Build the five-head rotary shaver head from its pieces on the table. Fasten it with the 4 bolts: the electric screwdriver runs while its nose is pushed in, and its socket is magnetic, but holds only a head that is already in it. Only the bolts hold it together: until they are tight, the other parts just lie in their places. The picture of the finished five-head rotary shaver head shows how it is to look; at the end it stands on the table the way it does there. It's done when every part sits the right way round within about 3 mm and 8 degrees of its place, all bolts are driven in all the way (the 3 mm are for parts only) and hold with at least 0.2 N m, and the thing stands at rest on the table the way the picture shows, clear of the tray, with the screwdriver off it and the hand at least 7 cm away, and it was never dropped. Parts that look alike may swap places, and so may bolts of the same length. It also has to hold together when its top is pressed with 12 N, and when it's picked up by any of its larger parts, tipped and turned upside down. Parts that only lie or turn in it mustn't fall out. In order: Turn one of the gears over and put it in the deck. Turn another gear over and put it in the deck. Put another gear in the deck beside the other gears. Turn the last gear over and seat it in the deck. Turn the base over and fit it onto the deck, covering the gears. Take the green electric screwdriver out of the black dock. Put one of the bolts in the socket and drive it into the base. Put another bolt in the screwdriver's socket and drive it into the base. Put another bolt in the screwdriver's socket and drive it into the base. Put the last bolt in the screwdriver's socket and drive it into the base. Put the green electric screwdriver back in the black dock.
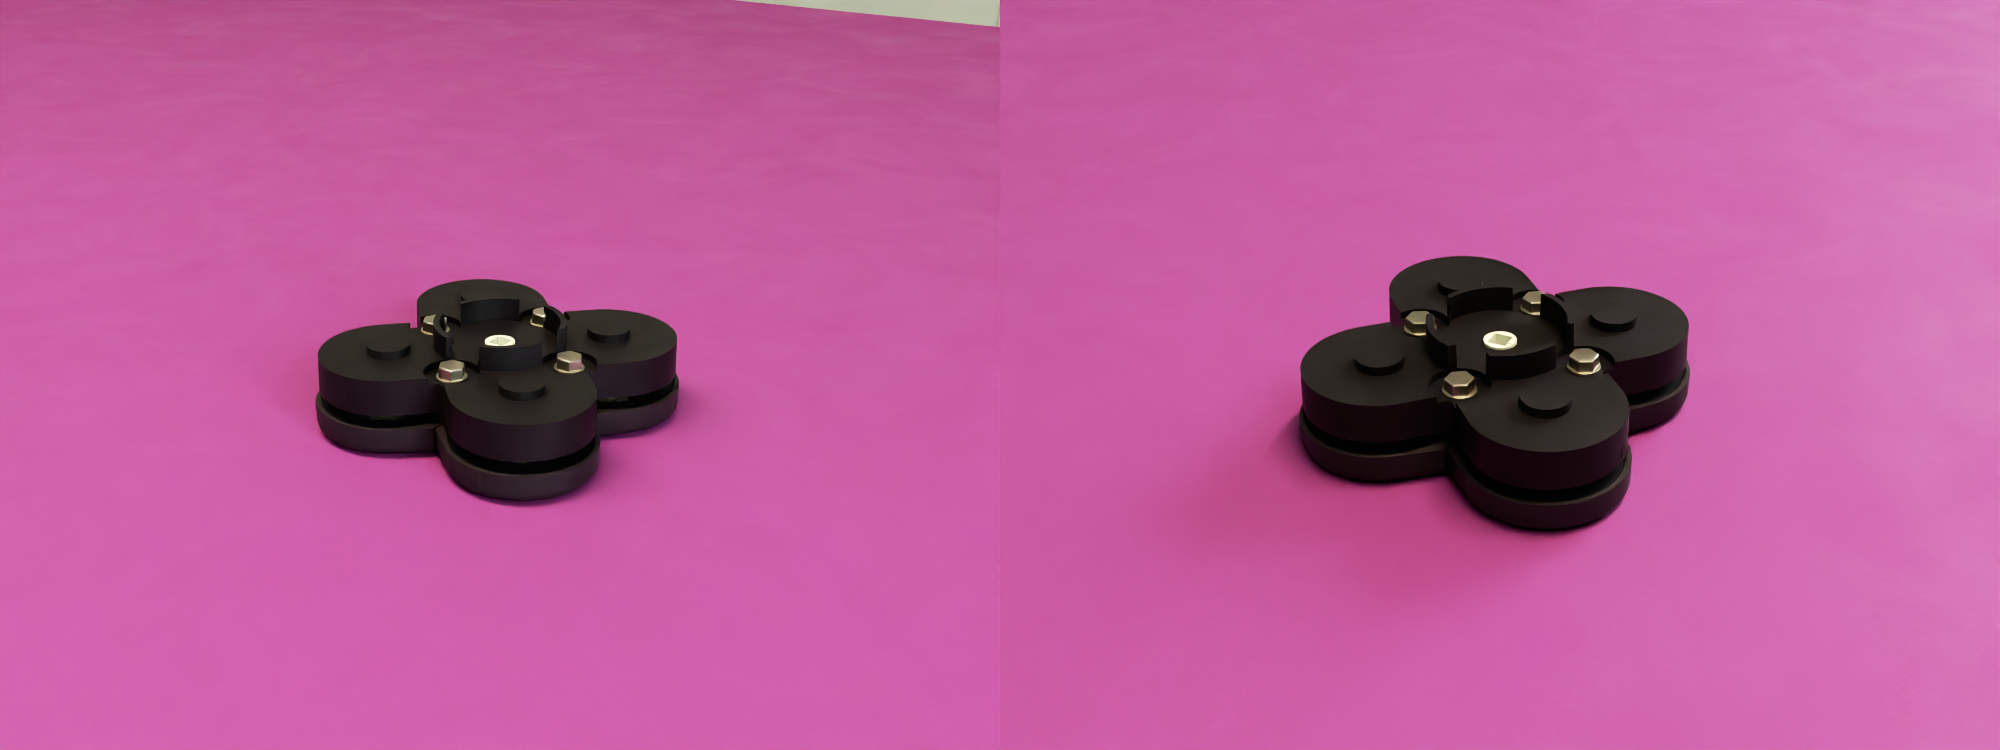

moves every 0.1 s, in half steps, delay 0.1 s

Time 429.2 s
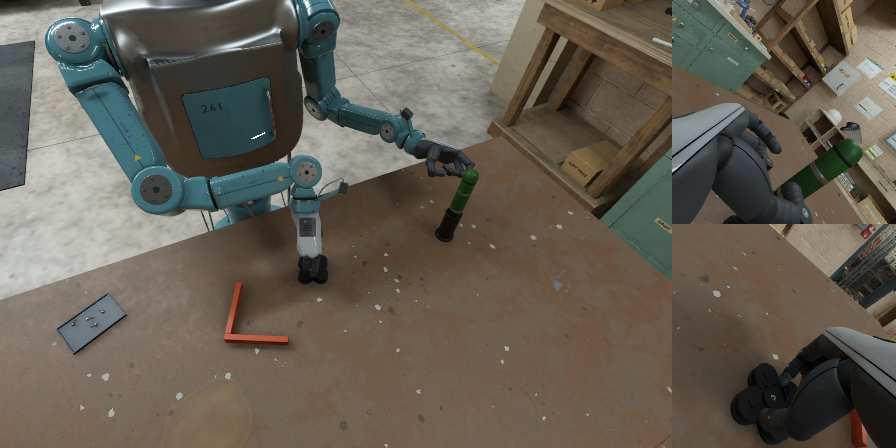C552 R493677358502600497501497400019t515523624i516570625m507544568e420630369 L574646401507502400401493493024t516480606i516426607m507456574e495659495

Rt500499500i500502500m500500501
Rm500499502
Rt500498500
Ri500503501
Rt500495500i499506501m500500502
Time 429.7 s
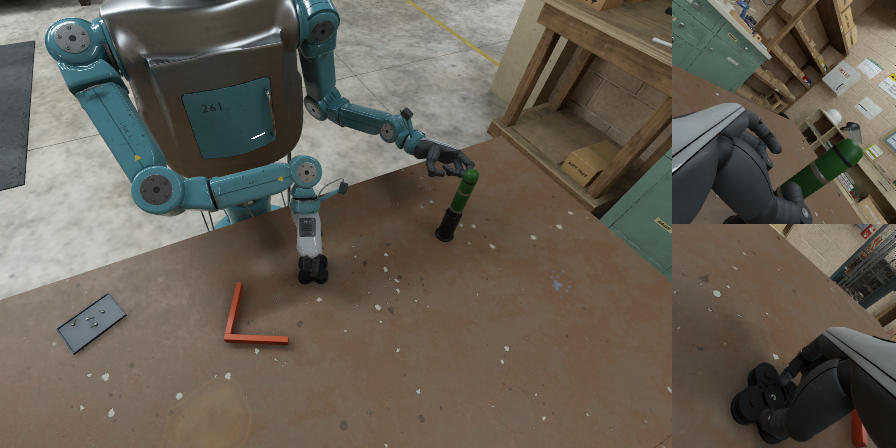C552 R493677358502600497501497400020t515522624i516570624m507543570e420630369 L574646401507502400401493493024t516480606i516426607m507456574e495659495

Rt500491501i499510501m500500503
Rt500490501i499512501m500500504
Rt500493500i500509500
L500500500
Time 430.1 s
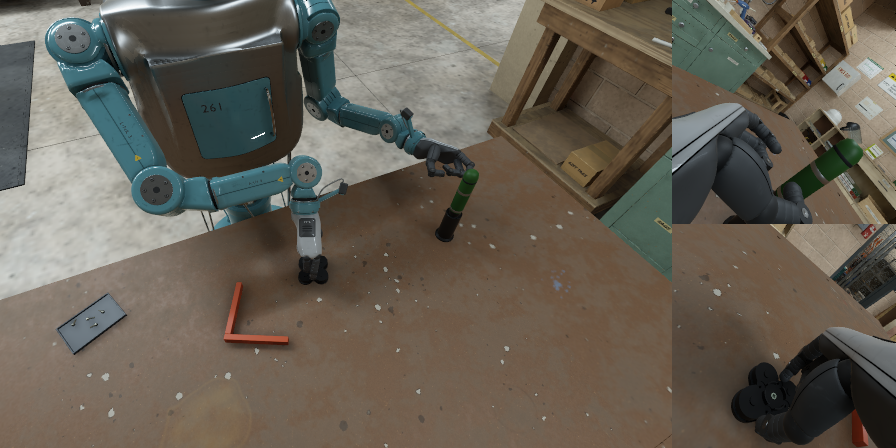C552 R493678358502600497501497400032t515514625i515579625m507543573e419630369 L574647400507502400401493493024t516480606i516426607m507456574e495659495

Ri500501500
hold
R500496500t500499500
R500486500e501490492
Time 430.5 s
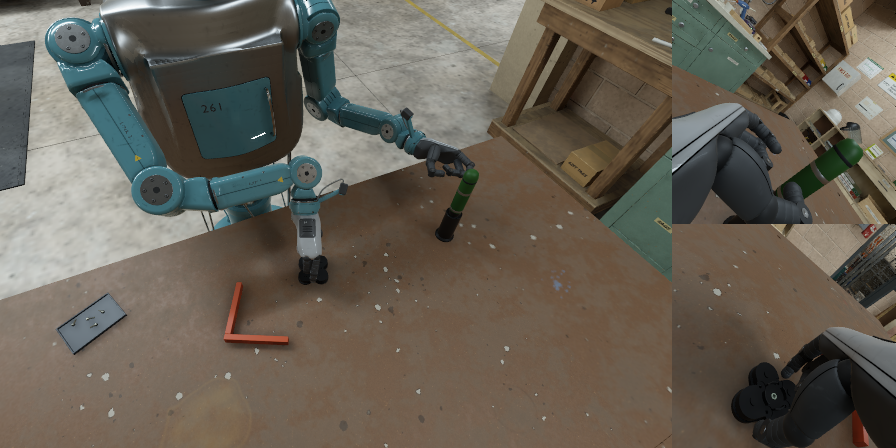C552 R493678358502600497501497400037t515511624i515583625m507543575e419630369 L574647400507502400401493493024t516480606i516426607m507456574e495659495

R495474496i500501500e499478481
R486466488
R479462481e483478473
R473460480
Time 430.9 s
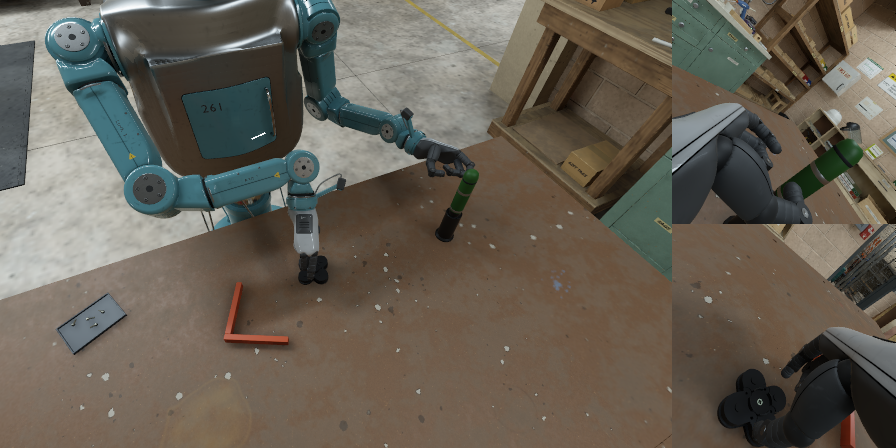C552 R491672357502600497501497400038t515510624i515584625m507543575e419627366 L574646401507502400401493493024t516480606i516426607m507456574e495659495

R477466482
R489484491
R496496498
hold
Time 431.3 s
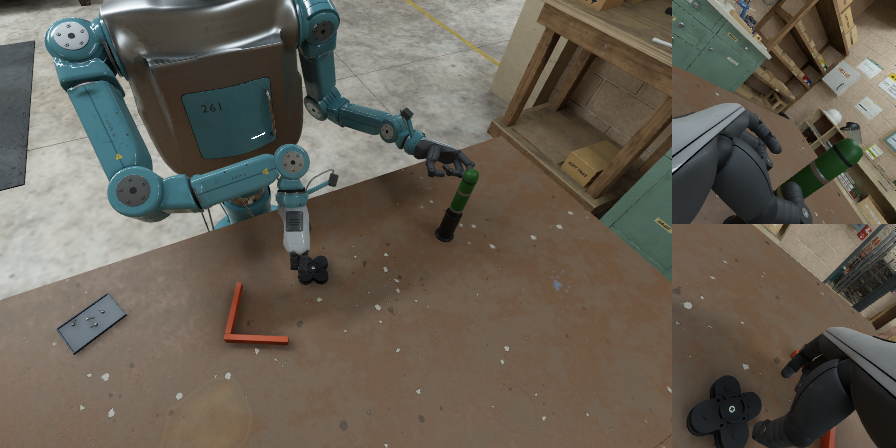C552 R487667354502600497501497400038t515510624i515584625m507543575e415624362 L574647400507502400401493493024t516480606i516426607m507456574e495659495

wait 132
Rt500499500i500501500
Rt500494501i500507501
Rt500486501i500515500
Rt500481499i500517498
Rt501485498i501513498
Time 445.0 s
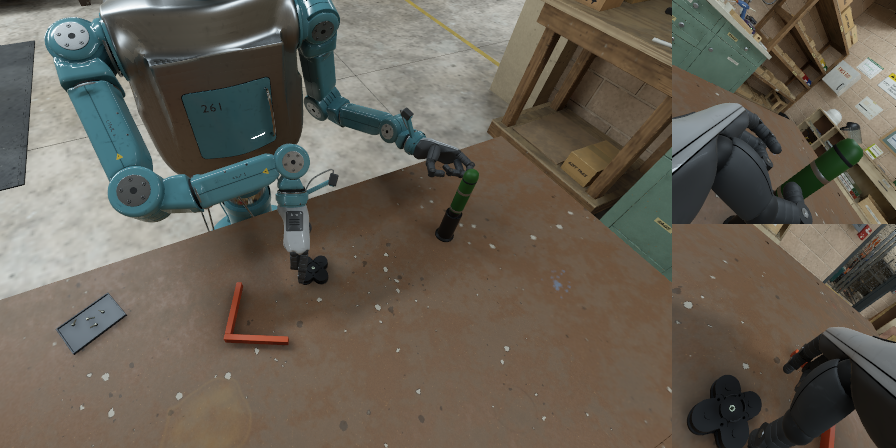C552 R487667354502600497501497400055t515500625i515596626m507543575e415624362 L574647400507502400401493493024t516480606i516426607m507456574e495659495

hold
hold
Ri500501500
Rt500499500
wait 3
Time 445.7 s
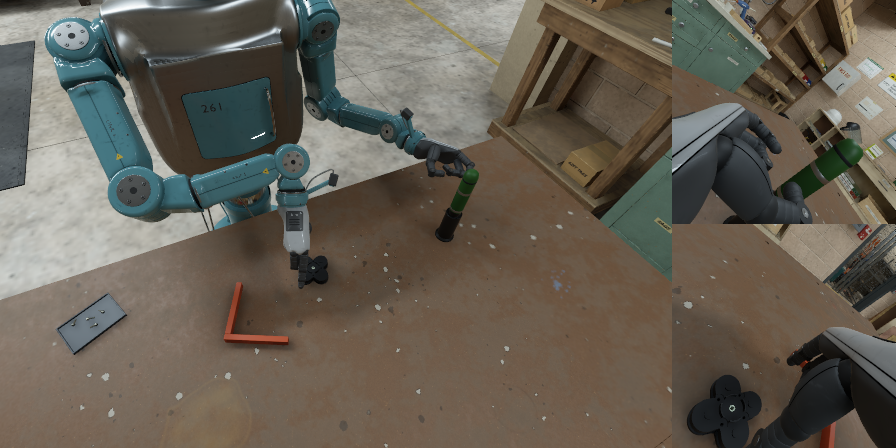C552 R487667354502600497501497400071t516488623i515605624m507543575e415624362 L574647400507502400401493493024t516480606i516426607m507456574e495659495

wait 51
R493500497500498500500t500504501i500497501
R460502484501490494500t500510501i500492501
R422504469500480490500t500513501i500488501
R402506461501472487500t500512501i500490500e357500454
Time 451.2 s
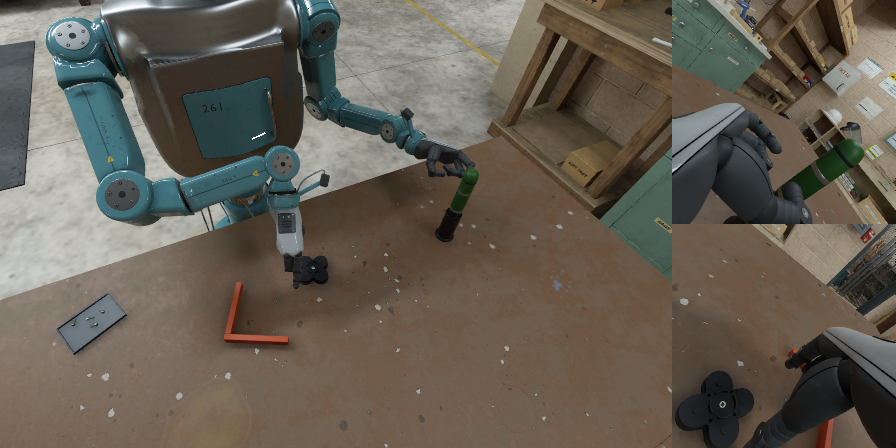C552 R481667352504600498506497400062t516493624i515598626m507543575e410625360 L575647401507502400401493493024t516480606i516426607m507456574e495659495

R402508461501470484500i500494498
R403506463504470485500i500492490
R401502464504468485500t499500497i500488482e338470496
R400504465504470485500t500504493i501490484
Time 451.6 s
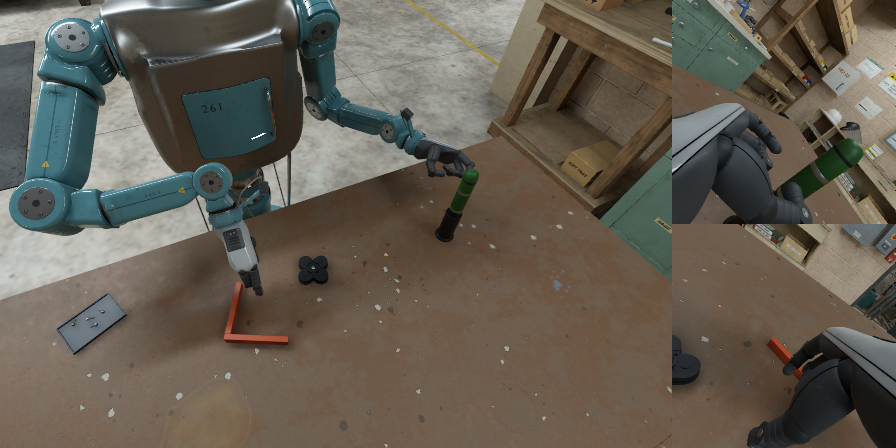C552 R461668344516599501528497404044t516504625i516584620m507543575e378624353 L574647401507502400401493493024t516480606i516426607m507456574e495659495

R400506465507472485500t500509486i501491491
R401506467507474485500t500510484i501490498
R401508467507478485500t500510488i500495500
R402508469506482488500t501510494i501495500
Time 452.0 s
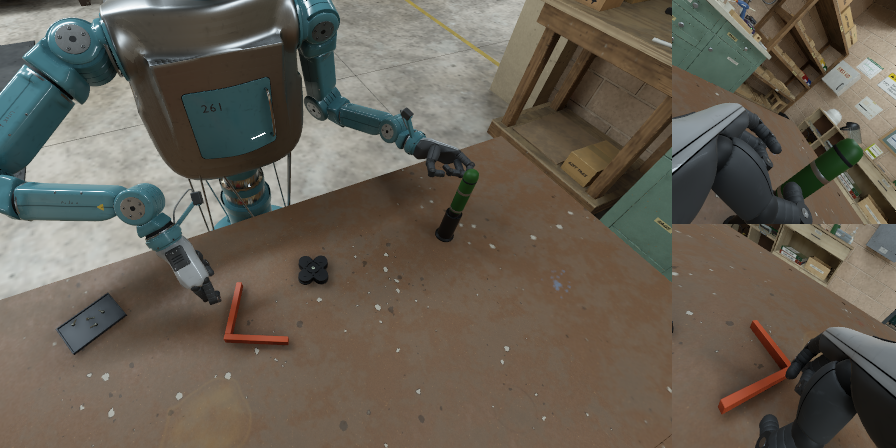C552 R439669338525596509547496412027t516515610i517570607m507543575e346615358 L574647400507502400401493493024t516480606i516426607m507456574e495659495

R403506470505486489500t501510498i500495500
R404504472506490491500t502511499i501495500
R402504471504494492500t500501500i500498500m500500499
R399504471501500494500t500504498i501492497m500500497
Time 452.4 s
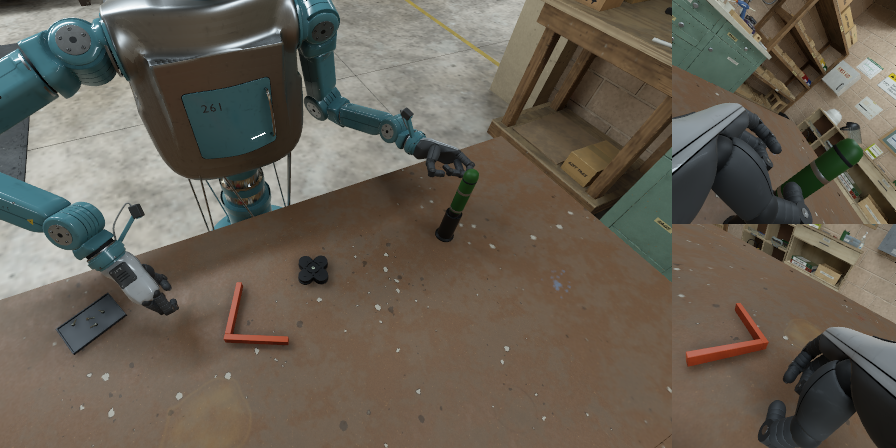C552 R419670332531594515555496416012t517527606i518565608m507543575e328604369 L574647401507502400401493493024t516480606i516426607m507456574e495659495

R398504474499504498500t500508497i502488495
R399504478497508500500t501515494i503484492m500500497
R400502480496510501500t502515494i503486494m500500497
R400502480494510502500t502511496i502490497m500500497
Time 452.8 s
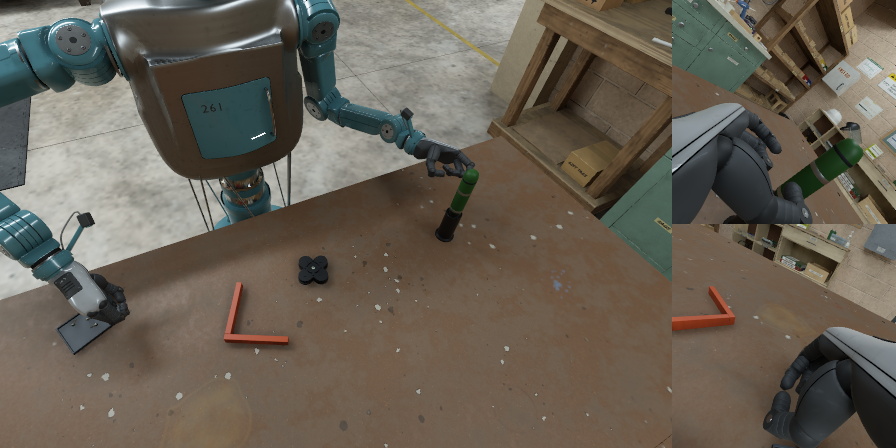C552 R397671327533593512551493414000t518537602i520551601m507543571e318594378 L574647400507502400401493493024t516480606i516426607m507456574e495659495

R403502480494510502500t501507498i501493499m500500497
R418510484496508501500t501505499i501496500m500500497
R436520486496504501500t500496503i499507504m499500506
R461536490497502500500t500498503m499500506
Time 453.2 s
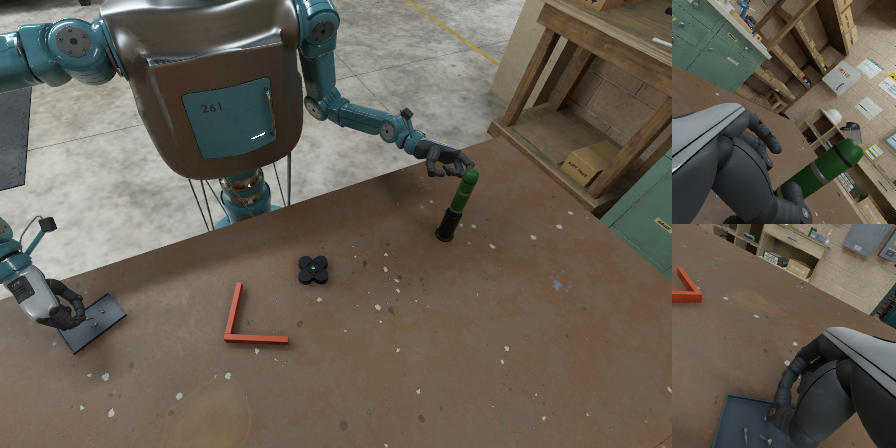C552 R378672323533594507546490412000t518539604i521550605m507543567e314588385 L574647401507502400401493493024t516480606i516426607m507456574e495659495

R484546494m500501506
R496534498i499502501
hold
R498502501
